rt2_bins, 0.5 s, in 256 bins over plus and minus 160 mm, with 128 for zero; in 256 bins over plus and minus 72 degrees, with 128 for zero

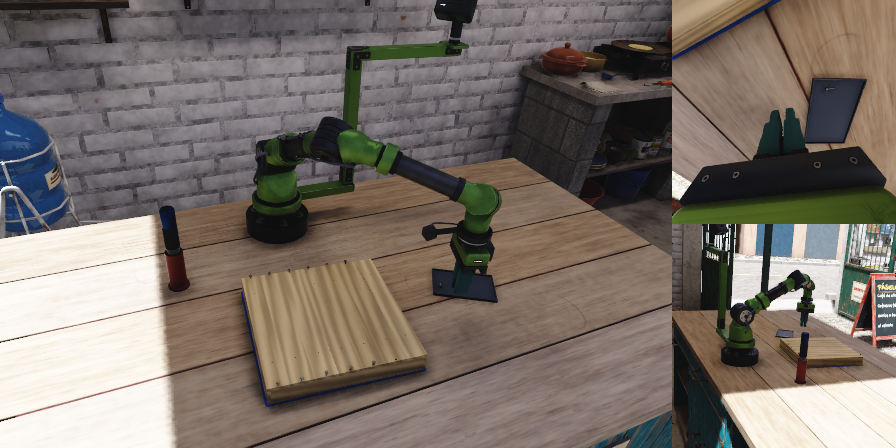R 462 269 81, -4 1 -100, -95 31 4, 8. Camera 1088 -319 751, -76 35 -55, 39 92 5

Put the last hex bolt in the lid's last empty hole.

0 110 173 100 126 124 110 231
